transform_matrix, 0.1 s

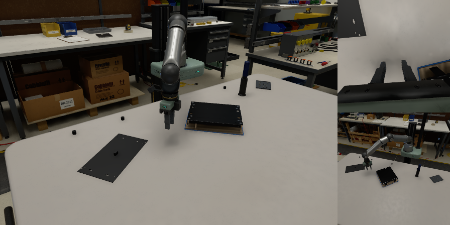R 577 -433 61, 0 0 -100, -54 84 0, 38. Base. Camera 1299 -961 576, -72 52 -46, 58 81 1
matrix: -0.840 -0.543 -0.004 0.577 -0.543 0.840 0.002 -0.433 0.002 0.003 -1.000 0.061; gripper: 0.038
base: 0.000 0.000 0.000

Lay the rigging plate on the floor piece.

matrix: -0.840 -0.543 -0.004 0.577 -0.543 0.840 0.003 -0.433 0.002 0.005 -1.000 0.061
base: 0.000 -0.041 0.000
